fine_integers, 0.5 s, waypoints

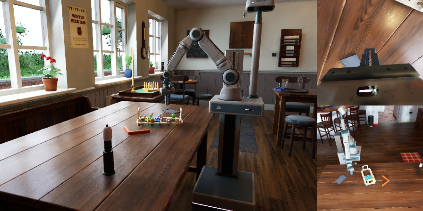R 84 -460 103, 0 0 -100, 64 -77 0, 6. Base. Camera 1813 111 444, -92 -34 -19, -35 94 0
8430,-46030,10281,-29505,-10758,-16,616,0,0,0

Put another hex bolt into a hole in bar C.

13610,-45535,10601,-31302,-1475,-1230,351,2,-3,0
